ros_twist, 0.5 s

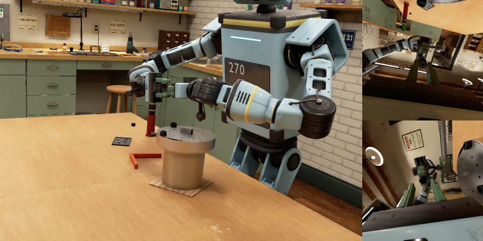R 406 -40 326, -1 99 14, 0 14 -99, 40. L 406 13 333, 0 -99 -14, 100 0 0, 21. Base. Camera 1149 1226 572, -53 -82 -24, -85 52 8

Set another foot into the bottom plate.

right_twist: {linear: {x: 0.000, y: 0.021, z: 0.001}, angular: {x: 0.00, y: 0.00, z: -0.01}}
right_gripper: {position: 0.040}
left_twist: {linear: {x: 0.000, y: 0.000, z: 0.000}, angular: {x: 0.00, y: 0.00, z: 0.00}}
left_gripper: {position: 0.000}
cmd_vel: {linear: {x: 0.000, y: 0.000}, angular: {z: 0.000}}
